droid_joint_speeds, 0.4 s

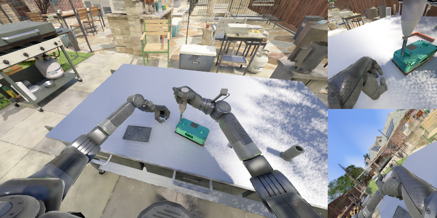R joints 47 12 -38 74 125 -48 5, 515 94 265, -48 87 9, 87 46 17, 0, tips 37 65 103, 19 34 74, 5 33 73, -9 28 70, -21 27 69. L joints 45 29 -36 74 77 -63 -5, 556 131 30, -25 -43 -87, -87 50 0, 1, tips 17 -35 106, 18 -59 108, 7 -43 74, -10 -40 66, -21 -39 60. Torso joints 266. Base. Head 14 41. Camera 107 21 598, 68 18 -71, 24 -97 -1

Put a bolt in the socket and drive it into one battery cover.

[-0.01, -0.01, 0.00, 0.00, -0.01, 0.01, -0.01, 1.00, -0.002, 0.001, -0.002, 0.000, 0.000, 0.000, 0.000, -0.002, -0.002, 0.000, 0.000, 0.000, 0.000, 0.000, 0.000, 0.00, 0.00, 0.00, 0.00, 0.00, 0.00, 0.00, 0.99, 0.000, 0.000, 0.000, 0.000, 0.000, 0.000, 0.000, 0.000, 0.000, 0.000, 0.000, 0.000, 0.000, 0.000, 0.000, 0.000, 0.000, 0.000, 0.000, 0.00, 0.00]
